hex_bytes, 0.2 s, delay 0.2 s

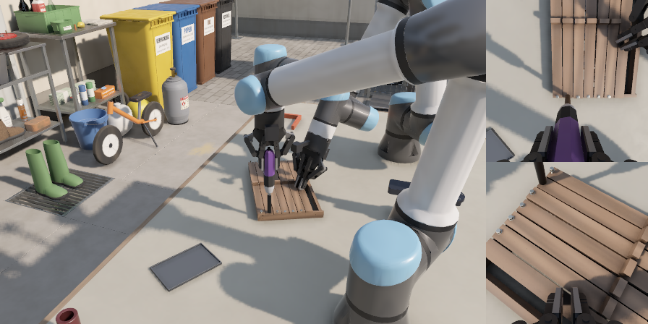R 169 641 1080, -35 90 -27, -61 0 79, 9. L 61 506 958, 1 100 -1, 100 -1 8, 29. Camera 1454, -1 47 88, 100 2 0

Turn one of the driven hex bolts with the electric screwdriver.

800800800800800800E36800800800800800800C90
